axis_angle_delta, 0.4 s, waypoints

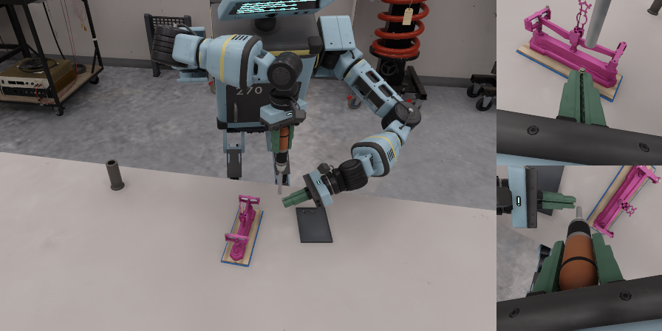R 520 -4 304, 0 1 -100, 46 -89 -1, 30. L 521 21 104, 8 -93 -37, -100 -8 -3, 2. Base. Camera 1341 -170 861, -80 7 -60, 9 100 0

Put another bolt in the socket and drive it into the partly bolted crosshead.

right position: 0.0 0.0 -0.2; rotation: -0.30 0.16 0.94 0.8; gripper: 0.0
left position: -0.1 -1.4 1.0; rotation: -1.00 0.03 0.01 11.8; gripper: 0.0
base: 0.0 0.0 0.0
